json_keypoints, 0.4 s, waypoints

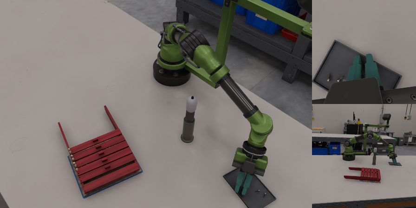R 234 559 21, 48 23 -85, 43 -90 0, 10. Camera 744 731 910, -45 -51 -73, -75 67 0
{"arm": {"points": [177.2, 531.5, 122.5, 228.0, 572.5, 20.6, 240.9, 545.2, 20.6]}}

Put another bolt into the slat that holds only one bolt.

{"arm": {"points": [177.3, 530.9, 137.5, 230.2, 567.2, 35.6, 238.7, 549.2, 35.6]}}
